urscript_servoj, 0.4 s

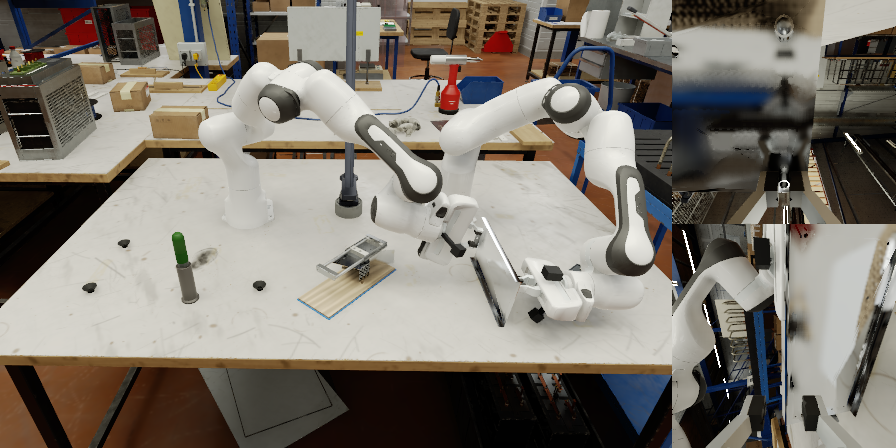R joints 41 45 21 91 120 30 -61, 438 327 169, 1 96 -29, 0 -29 -96, 30. L joints -63 58 38 105 44 88 38, 575 415 121, -1 -100 8, 100 -1 0, 9. Camera 1457 -22 805, -86 -1 -51, -2 100 0
servoj([0.7165, 0.7852, 0.3664, 1.5855, 2.1024, 0.5244, -1.0569]) # right
rq_move(159) # right
servoj([-1.0935, 1.0054, 0.6559, 1.8391, 0.7637, 1.5394, 0.6547]) # left
rq_move(228) # left

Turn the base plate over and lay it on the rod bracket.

servoj([0.7150, 0.8908, 0.3772, 1.5010, 2.1749, 0.6494, -1.1599]) # right
rq_move(178) # right
rq_move(255) # left
